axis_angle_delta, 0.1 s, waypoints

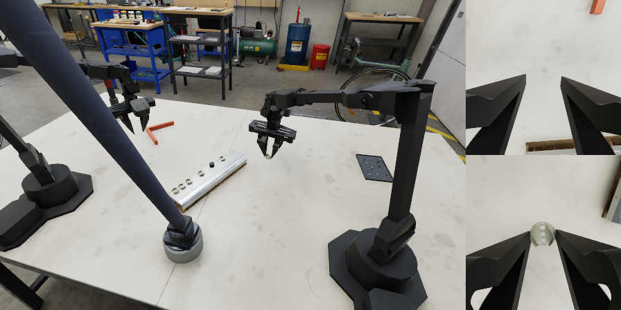R 349 -168 86, 1 -1 -100, 26 96 -1, 23. L 301 294 133, -1 -1 -100, 81 -58 0, 31. Camera -310 -211 571, 77 20 -60, 26 -97 1

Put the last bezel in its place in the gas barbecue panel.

right position: 1.2 6.6 0.8; rotation: -0.03 0.04 -1.00 1.8; gripper: 2.1
left position: -0.1 0.0 -0.1; rotation: 0.59 0.80 -0.13 0.2
